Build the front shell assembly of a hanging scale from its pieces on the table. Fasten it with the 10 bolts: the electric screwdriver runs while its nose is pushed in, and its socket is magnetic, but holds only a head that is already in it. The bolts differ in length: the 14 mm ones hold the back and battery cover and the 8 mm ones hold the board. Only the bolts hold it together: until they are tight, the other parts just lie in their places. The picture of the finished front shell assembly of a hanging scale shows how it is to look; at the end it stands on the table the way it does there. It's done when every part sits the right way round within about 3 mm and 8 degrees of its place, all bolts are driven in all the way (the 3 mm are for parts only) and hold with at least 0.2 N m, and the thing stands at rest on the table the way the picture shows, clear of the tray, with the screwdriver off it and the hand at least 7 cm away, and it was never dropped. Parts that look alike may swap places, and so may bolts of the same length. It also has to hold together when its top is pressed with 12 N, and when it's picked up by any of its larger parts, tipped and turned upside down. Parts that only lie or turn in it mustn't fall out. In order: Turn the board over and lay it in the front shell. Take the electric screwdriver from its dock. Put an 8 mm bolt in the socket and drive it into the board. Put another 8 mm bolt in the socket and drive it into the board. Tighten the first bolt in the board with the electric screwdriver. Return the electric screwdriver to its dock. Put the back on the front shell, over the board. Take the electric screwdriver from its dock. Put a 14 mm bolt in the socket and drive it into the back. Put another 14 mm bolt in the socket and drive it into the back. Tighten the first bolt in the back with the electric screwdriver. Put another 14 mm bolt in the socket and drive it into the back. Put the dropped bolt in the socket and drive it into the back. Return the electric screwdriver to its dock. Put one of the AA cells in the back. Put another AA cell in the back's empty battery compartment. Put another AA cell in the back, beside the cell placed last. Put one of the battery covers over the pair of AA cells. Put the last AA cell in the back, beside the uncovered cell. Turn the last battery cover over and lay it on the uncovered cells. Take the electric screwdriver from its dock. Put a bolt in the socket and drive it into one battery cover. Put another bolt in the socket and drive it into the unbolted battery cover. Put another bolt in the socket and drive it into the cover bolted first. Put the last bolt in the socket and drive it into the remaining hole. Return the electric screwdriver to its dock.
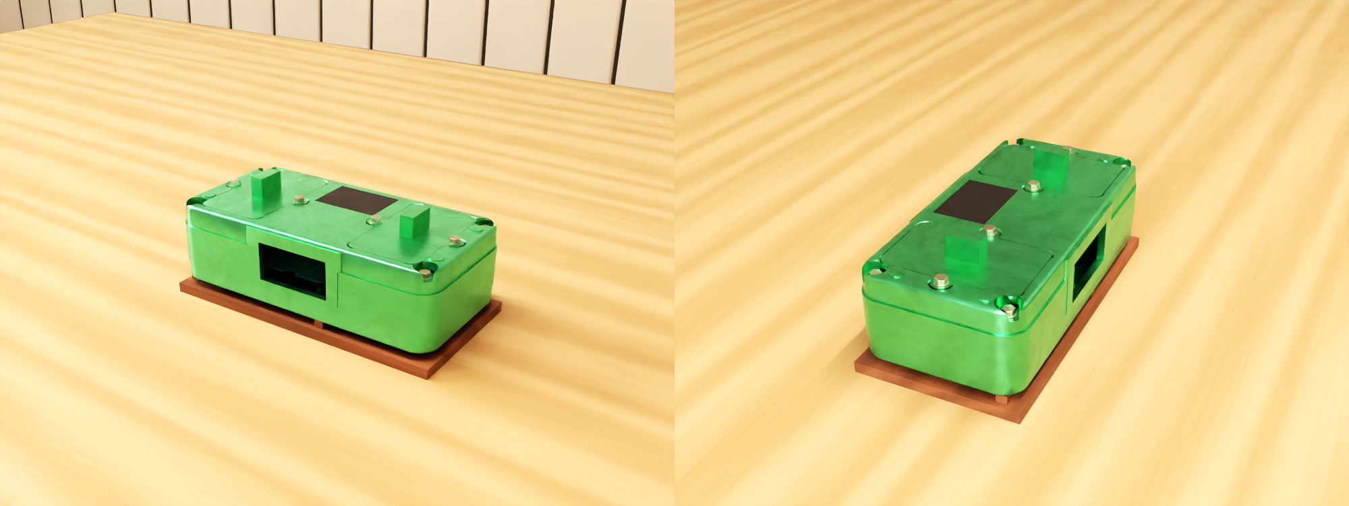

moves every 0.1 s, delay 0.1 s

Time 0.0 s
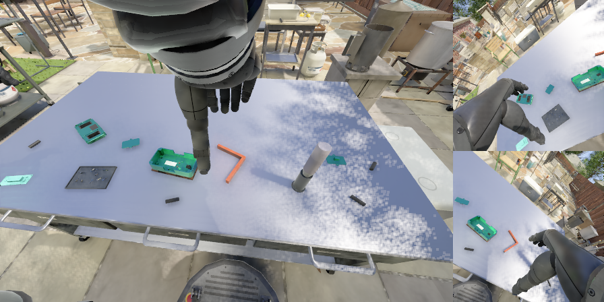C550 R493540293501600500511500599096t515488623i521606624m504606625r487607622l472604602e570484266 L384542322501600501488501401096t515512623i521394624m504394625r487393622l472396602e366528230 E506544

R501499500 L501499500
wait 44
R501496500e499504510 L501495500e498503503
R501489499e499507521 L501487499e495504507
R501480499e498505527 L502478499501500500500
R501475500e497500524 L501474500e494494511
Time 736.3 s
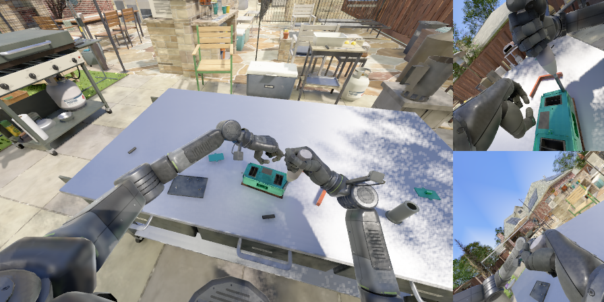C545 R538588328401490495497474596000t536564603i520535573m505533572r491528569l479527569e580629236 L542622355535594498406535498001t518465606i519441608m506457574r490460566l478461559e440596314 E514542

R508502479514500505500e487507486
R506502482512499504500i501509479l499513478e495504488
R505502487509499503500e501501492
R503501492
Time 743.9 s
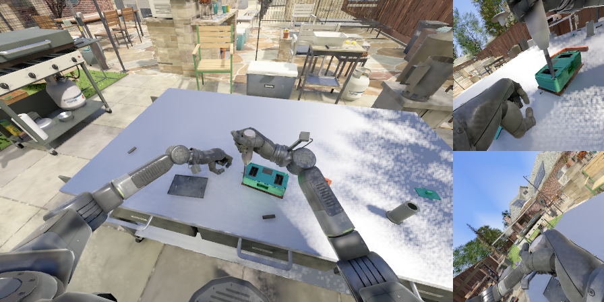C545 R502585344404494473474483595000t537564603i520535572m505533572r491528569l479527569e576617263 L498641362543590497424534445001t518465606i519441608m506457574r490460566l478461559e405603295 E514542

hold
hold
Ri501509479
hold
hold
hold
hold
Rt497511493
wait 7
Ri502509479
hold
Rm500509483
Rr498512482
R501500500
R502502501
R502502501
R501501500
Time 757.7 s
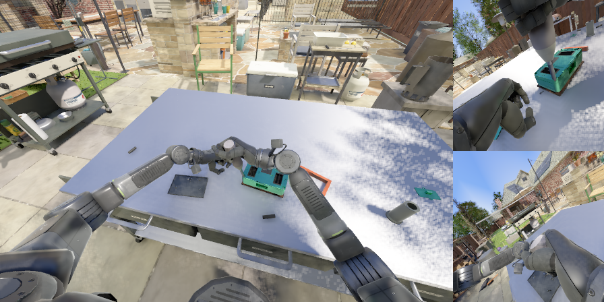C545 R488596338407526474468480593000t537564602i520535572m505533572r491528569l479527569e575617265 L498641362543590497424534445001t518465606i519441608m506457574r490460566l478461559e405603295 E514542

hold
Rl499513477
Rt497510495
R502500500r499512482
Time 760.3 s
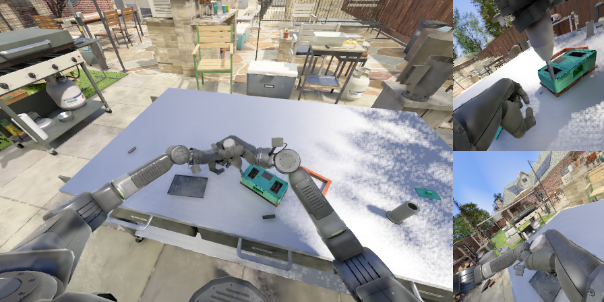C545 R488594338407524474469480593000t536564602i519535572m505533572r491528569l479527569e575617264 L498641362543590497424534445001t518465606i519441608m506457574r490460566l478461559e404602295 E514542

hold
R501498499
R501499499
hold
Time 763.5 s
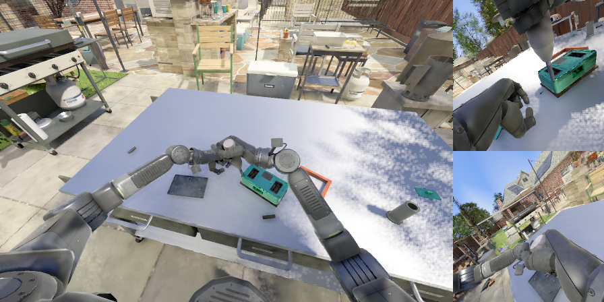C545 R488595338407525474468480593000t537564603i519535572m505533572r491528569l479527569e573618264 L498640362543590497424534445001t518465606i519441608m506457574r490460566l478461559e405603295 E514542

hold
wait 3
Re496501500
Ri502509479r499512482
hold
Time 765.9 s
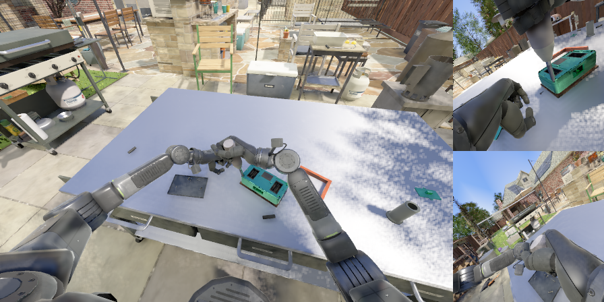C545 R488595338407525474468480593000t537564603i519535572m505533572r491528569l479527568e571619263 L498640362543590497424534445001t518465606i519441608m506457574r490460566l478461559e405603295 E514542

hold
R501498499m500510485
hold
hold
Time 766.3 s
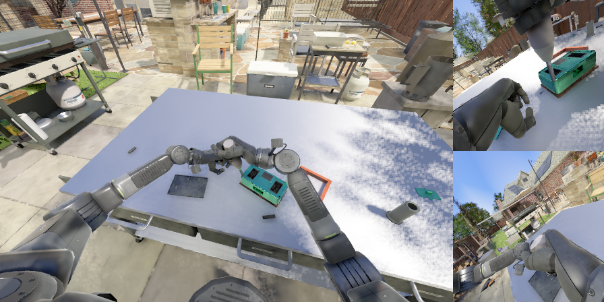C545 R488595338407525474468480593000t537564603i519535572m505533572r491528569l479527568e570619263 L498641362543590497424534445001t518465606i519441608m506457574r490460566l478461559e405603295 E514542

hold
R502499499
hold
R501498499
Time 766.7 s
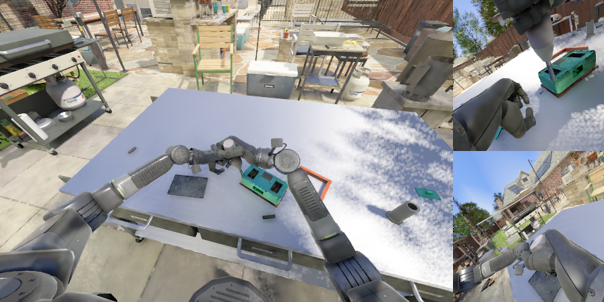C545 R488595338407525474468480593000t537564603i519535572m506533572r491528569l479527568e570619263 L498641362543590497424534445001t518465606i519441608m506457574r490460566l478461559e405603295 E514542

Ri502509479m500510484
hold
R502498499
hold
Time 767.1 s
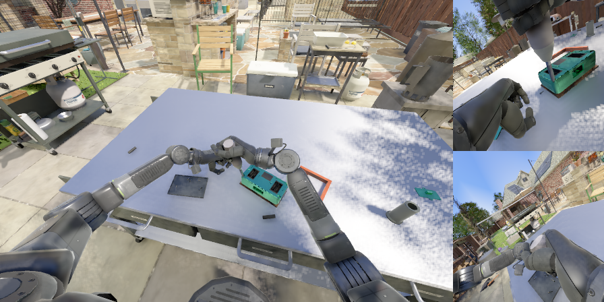C545 R488595339407525474468480593000t537564603i520535572m506533572r491528569l479527568e570619263 L498641362543590497424534445001t518465606i519441608m506457574r490460566l478461559e405603295 E514542

Rr499512482
hold
hold
Rl498513477
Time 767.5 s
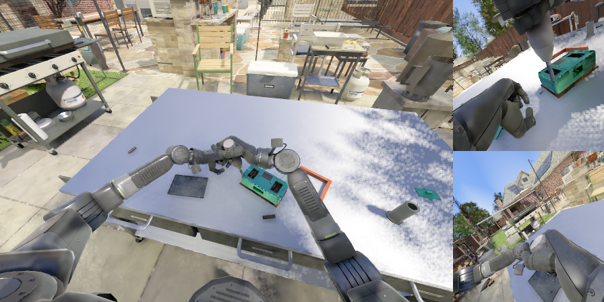C545 R488595339407525474468480593000t537564603i520535572m506533572r491528569l479527568e570619263 L498641362543590497424534445001t518465606i519441608m506457574r490460566l478461559e405603295 E514542

hold
hold
hold
hold
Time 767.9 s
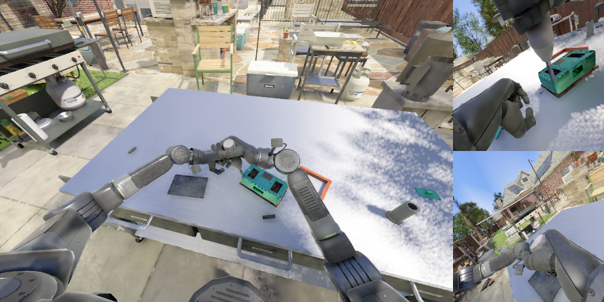C545 R488595339407525474468480593000t537564603i520535572m506533572r491528569l479527569e570619263 L498641362543590497424534445001t518465606i519441608m506457574r490460566l478461559e405603295 E514542

Rl499513477
Ri501509479
hold
hold
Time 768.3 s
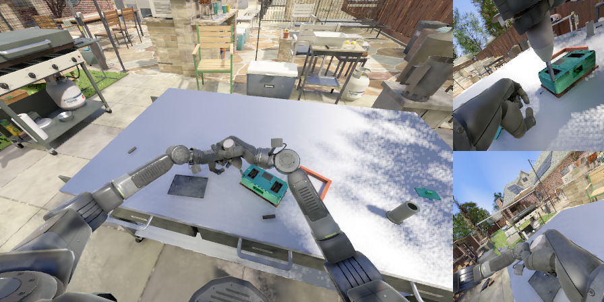C545 R488595339407525474468480593000t537564603i520535572m506533572r491528569l479527569e570619263 L498641362543590497424534445001t518465606i519441608m506457574r490460566l478461559e405603295 E514542

Rt496510493
hold
R502497499r498512482
Rt497510494
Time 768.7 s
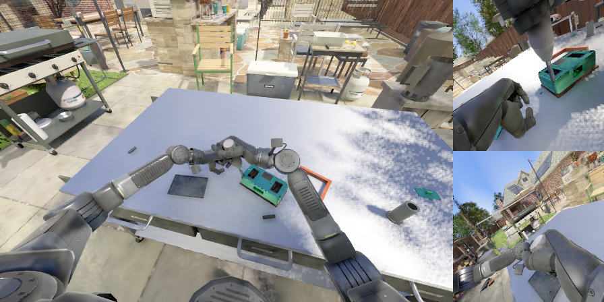C545 R488595339407525474468480593000t536564602i519535572m506533572r491528569l479527569e570619263 L498641362543590497424534445001t518465606i519441608m506457574r490460566l478461559e405603295 E514542

hold
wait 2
Rt497510494
Ri502509479m499509484
hold
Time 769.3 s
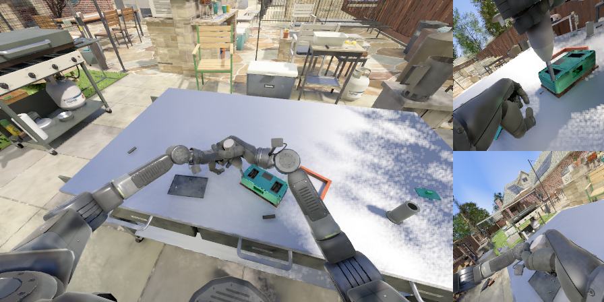C545 R488595339407525474468480593000t536564603i519535572m506533572r491528569l479527569e570619263 L498641362543590497424534445001t518465606i519441608m506457574r490460566l478461559e405603295 E514542

Rt498510494
hold
Rl498513477
Rr499512482e496501500
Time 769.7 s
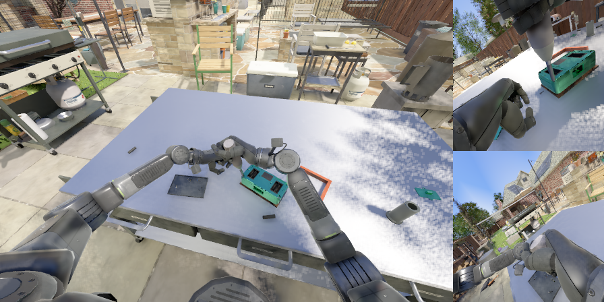C545 R488595339407525474468480593000t536564603i520535572m505533572r491528569l479527569e570619263 L498641362543590497424534445001t518465606i519441608m506457574r490460566l478461559e405603295 E514542

hold
hold
R501499499
Rl499513477
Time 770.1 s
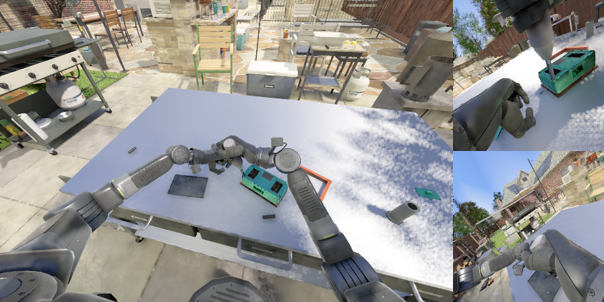C545 R488595339407526474468480593000t537564603i520535572m505533572r491528569l479527568e568620263 L498641362543590497424534445001t518465606i519441608m506457574r490460566l478461559e405603295 E514542

R501498499
Rm500509483
R501497499
hold
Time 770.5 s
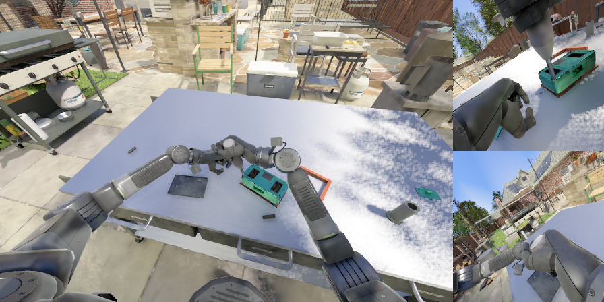C545 R488595339407527474468480593000t537564603i520535572m505533572r491528569l479527568e569620263 L498641362543590497424534445001t518465606i519441608m506457574r490460566l478461559e405603295 E514542

R501496499
hold
hold
R501497498
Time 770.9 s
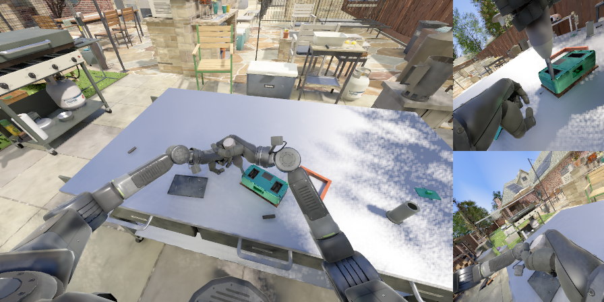C545 R488594339407527474468480593000t537564603i520535572m505533572r491528569l479527568e569619263 L498641362543590497424534445001t518465606i519441608m506457574r490460566l478461559e405603295 E514542

hold
hold
hold
hold
hold
Ri501509479r498512482
hold
Rm500510484
hold
hold
hold
hold
hold
hold
hold
Rr499512482
hold
hold
hold
Ri502509479
hold
hold
Rl498513477
hold
hold
hold
hold
hold
Rl499513477
hold
Rr498512482
hold
Ri501509479
hold
hold
hold
hold
hold
hold
hold
Rt497510493
Rr499512482
hold
hold
hold
hold
Ri502509479
Rt498509495
Rm499510484
hold
hold
Rt497510494
hold
Rl498513477
hold
Rm500510484
hold
Ri501509479
Rr498512482
hold
Rl499513477
hold
hold
hold
hold
hold
hold
hold
hold
hold
Rr499512482
hold
hold
Ri502509479
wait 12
Ri501509479
hold
Rt497510494
hold
Rr498512482
hold
hold
hold
hold
hold
hold
hold
Ri502509479
hold
Rl498513477
hold
Rr499512482
hold
Rm500510484
hold
hold
Rl499513477
hold
hold
hold
hold
hold
hold
hold
Ri501509479
hold
hold
hold
hold
hold
hold
hold
Rr498512482
hold
hold
hold
Ri502509479
hold
hold
hold
hold
R500495499 L500499498500499500500t500503500i499497500
R498490498e503496504 L498498497500497501500
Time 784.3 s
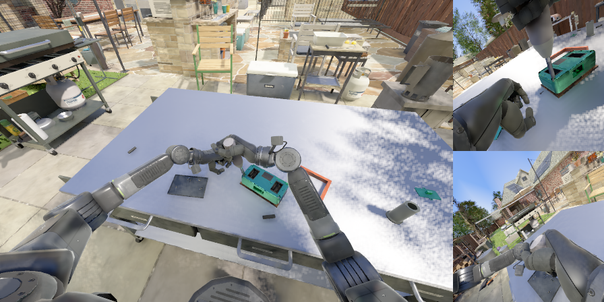C545 R488594339407527474468480593000t537564603i520535572m506533572r491528569l479527568e569619263 L498641362543590497424534445001t518465606i519441608m506457574r490460566l478461559e405603295 E514542

R496480497e511490510 L495499494499494503500
R496468496e521481517 L491499492498490504500
R502458500500501499500e530471522 L487500489497485506500
R513452505499501501500r499512482e532466523 L483500487496481507500
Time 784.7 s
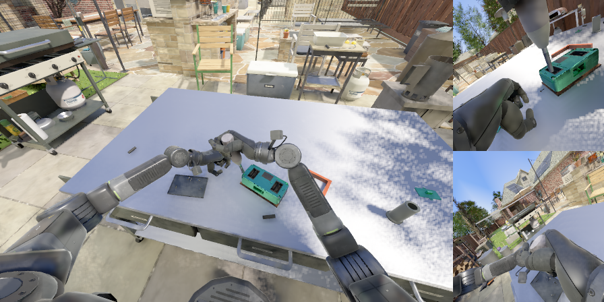C545 R486587338407527474468480593000t537564603i520535572m506533572r491528569l479527568e573616267 L496641360540592498428531438005t518467606i518438608m506457574r490460566l478461559e402601294 E514542

R525454511497502503500e529469518 L482501485496478508500
R534460516495503505500 L481501485495476509500
R539465519494504507500e516484506 L480500485495474509500
R541467519494504507500 L479500485495474509500
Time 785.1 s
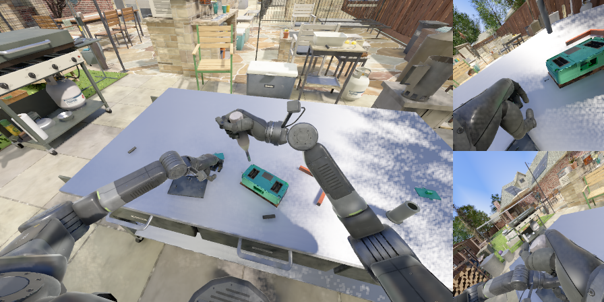C545 R494570342405522476472483594000t537564603i520535572m506533572r491528569l479527568e583604274 L488642355530595503446520418005t518467606i518438608m506457574r490460566l478461559e397602287 E514542

R542467520495503507500 L479501484495474510500
R542466521495503507500 L479501485495475510500
R541467521494504507500 L480501485495475509500
R539466521494504506500t497510493i501509479 L480501485495476509500
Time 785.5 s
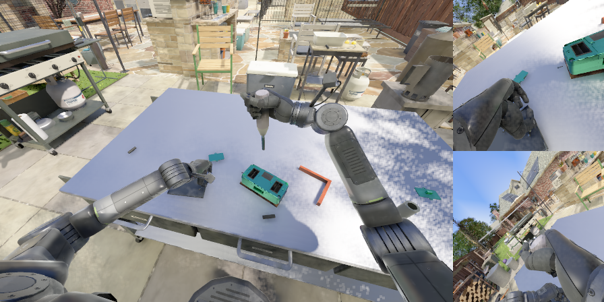C545 R509559350403510479477488597000t537564603i520535572m506533572r491528569l479527568e588599276 L480642351518598506473511404005t518467606i518438608m506457574r490460566l478461559e397607283 E514542

R537467519495503506500 L482501485495478509500
R533469516495503506500 L484501488496482508500
R526476511496503504500l498513478 L489501491497487506500
R518482507497502503500 L493500493498491504500
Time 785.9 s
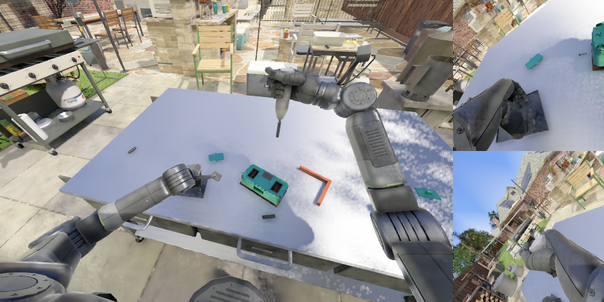C545 R525544359401498483483494598000t536564602i519535572m506533572r491528569l479527568e590592279 L470643345505600503506503400005t518467606i518438608m506457574r490460566l478461559e400611282 E514542

R510489503 L496499495498495503500
R504495501t497509495
Rm499510484
L500500499500500500500
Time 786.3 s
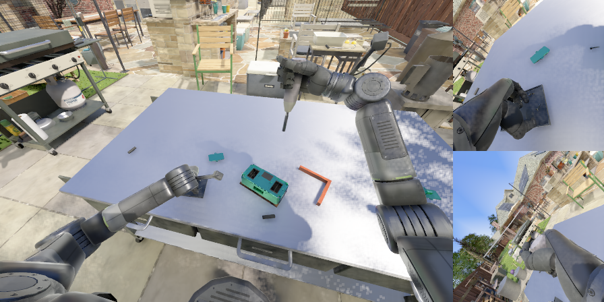C545 R530540362401494485485497599000t536564602i519535572m506533572r491528569l479527568e591589280 L468643344500600501515501401005t518467606i518438608m506457574r490460566l478461559e402612282 E514542

R500498498
Ri502509479 L500499499
hold
Rl499513477
hold
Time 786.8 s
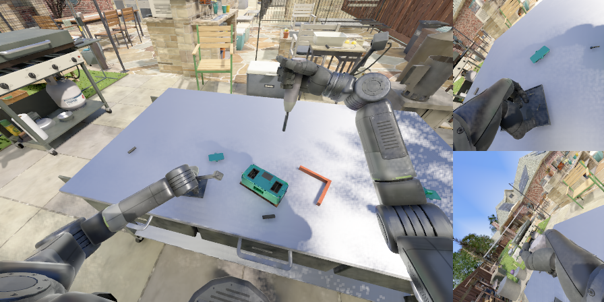C545 R530540362401494485485497599000t536564603i520535572m505533572r491528569l479527568e591589280 L468643344500600501515501401005t518467606i518438608m506457574r490460566l478461559e402612282 E514542

hold
Rm500510484
hold
L502501499500501500500
L505505500500503500500
L508509500500504500500
Rt498510494 L508510500501504500500
Rr498512483 L506510499
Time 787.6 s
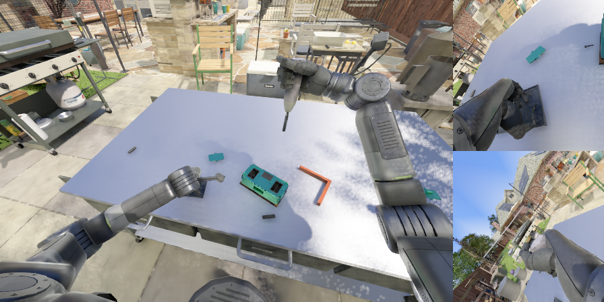C545 R530540362401494485485497599000t536564603i520535572m505533572r491528569l479527568e591589280 L470646344500600501511501401005t518467606i518438608m506457574r490460566l478461559e403612282 E514542

L503508499
L501505499
hold
hold
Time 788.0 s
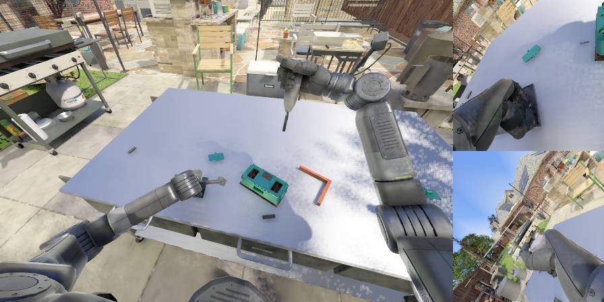C545 R530540362401494485485497599000t537564603i520535572m505533572r491528569l479527568e591589280 L471649344500600502509502400005t518467606i518438607m506457574r490460566l478461559e404614281 E514542

hold
hold
hold
hold
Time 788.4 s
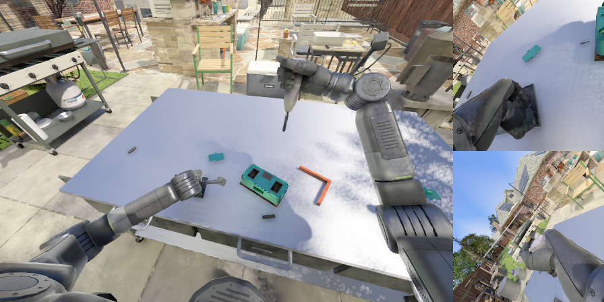C545 R530540362401494485485497599000t537564603i520535572m505533572r491528569l479527568e591589280 L471649344500600502509502400005t518467606i518438607m506457574r490460566l478461559e404614281 E514542

Lt500495500i501505500
hold
hold
Li500504500
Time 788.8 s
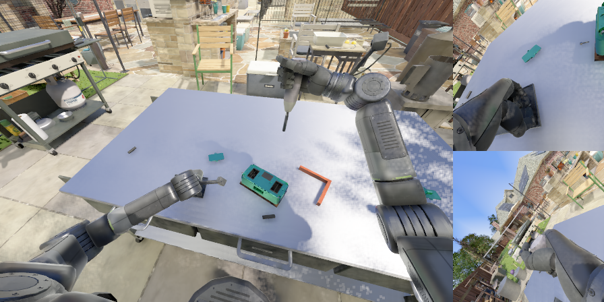C545 R530540362401494485485497599000t537564603i520535572m505533572r491528569l479527568e591589280 L471649344500600502509502400000t518464606i519442608m506457574r490460566l478461559e404614281 E514542

Li500504501
Lt500499500i500504500
Rt497510494 Lt500498500i501504500
Rr499512482 Lt500496500
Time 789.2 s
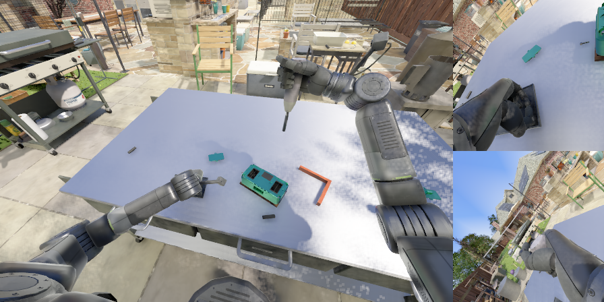C545 R530540362401494485485497599000t537564603i520535572m505533572r491528569l479527568e591589280 L471649344500600502509502400000t518462606i519447608m506457574r490460566l478461559e404614281 E514542

L500498499t500496500i500502500
L500497499t500499499i500501499m500500499r500500499
Rm500510485 L500496499t500499498i500503498m500500497r500500497l501500498
Ri501509479 L500494499t500498498i501504497
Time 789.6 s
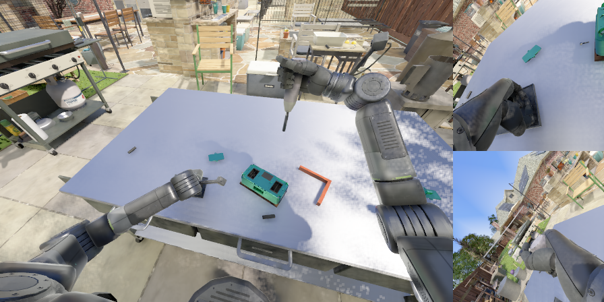C545 R530540362401494485485497599000t537564603i520535572m505533572r491528569l479527568e591589280 L471649344500600502509502400000t518460607i519448608m506457574r490460565l478461559e404613281 E514542

L500494499m500500497r500500497l501500497
Lm500500497r500500497
Li500503499m500500497l500499498
Rl499513478 Lm500500497r500499498
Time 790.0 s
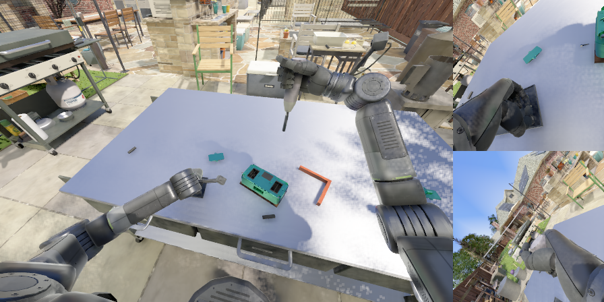C545 R530540362401494485485497599000t537564603i519535572m506533572r491528569l479527568e591589280 L471648344500600502509502400000t518461606i520448608m507456570r490460562l479461556e403613281 E514542

Li500503498l500499499
Lr500499499
hold
L500496499
